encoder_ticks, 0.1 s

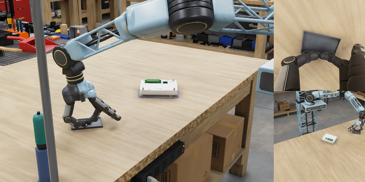R joints -66 78 -59 72 59 70 125, 701 448 11, -7 -15 -99, -49 -85 16, 0, tips 0 -13 158, 30 111 168, 0 8 159, -30 114 166. Torso joints 504. Camera -187 1253 602, 59 -72 -36, -78 -63 -1
1300,2938,1379,2870,2720,2841,3470,0,0,-13,158,30,111,168,0,8,159,-30,114,166,504

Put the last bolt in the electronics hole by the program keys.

1305,2939,1380,2867,2719,2842,3469,0,0,-11,157,30,116,164,0,7,159,-30,117,163,504
